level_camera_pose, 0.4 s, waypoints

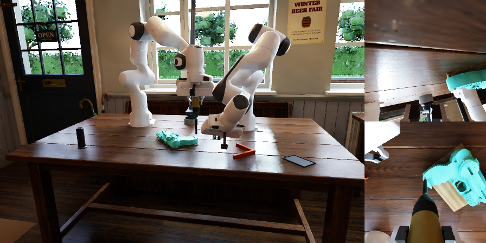R 65 236 1300, 0 100 1, -98 0 22, 36. L 165 401 1208, -27 75 60, -96 -21 -17, 12. Camera 474, -1 25 97, 100 2 0
R516559575500600501402500522036 L541600552473575560404479483012

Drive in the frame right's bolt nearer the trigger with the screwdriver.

R516559575501600501402500522026
